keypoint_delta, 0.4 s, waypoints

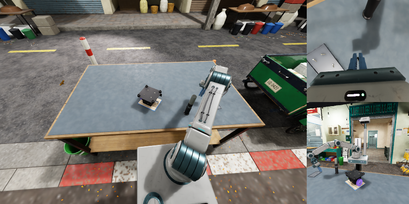R 421 671 617, -27 93 -26, -91 -16 38, 6. Base. Camera 756, 0 78 62, 100 0 0

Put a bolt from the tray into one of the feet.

R429492509437463466453463470 B500500500
